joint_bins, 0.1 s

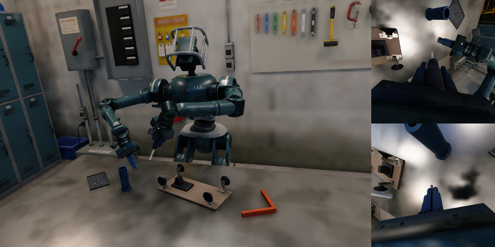R joints 74 64 -92 112 -94 45 31, 463 -188 53, 28 48 -83, 31 -86 -40, 2. L joints 91 18 -82 70 -58 83 26, 490 -27 219, -29 -53 -80, -35 -72 60, 36. Torso joints 322. Base. Camera 1493 541 677, -87 -36 -32, -35 93 -10

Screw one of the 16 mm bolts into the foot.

125 129 128 135 122 119 102 0 128 128 128 128 128 128 128 0 128 128 128 128
